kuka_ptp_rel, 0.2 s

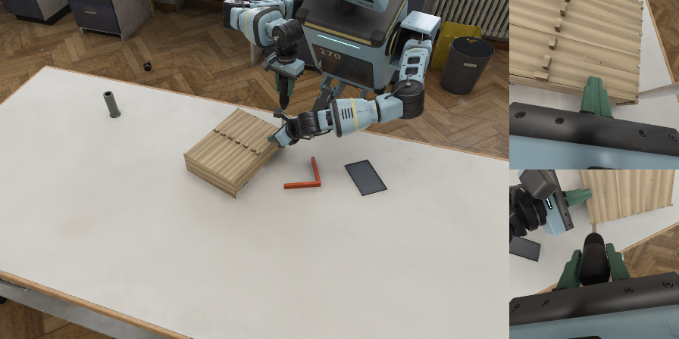R joints 138 16 -84 86 105 -101 76, 506 -35 276, 0 0 -100, -6 -100 0, 36. L joints 124 20 -105 77 133 -45 124, 584 -36 110, -4 -70 -71, -100 5 1, 0. Torso joints 344. Base. Camera 1453 501 1107, -54 -38 -75, -56 83 -2

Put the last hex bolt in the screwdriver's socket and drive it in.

R: PTP_REL {A1 0.04, A2 0.13, A3 0.06, A4 0.24, A5 0.08, A6 -0.03, A7 0.14}
R: GRIP(0.0)
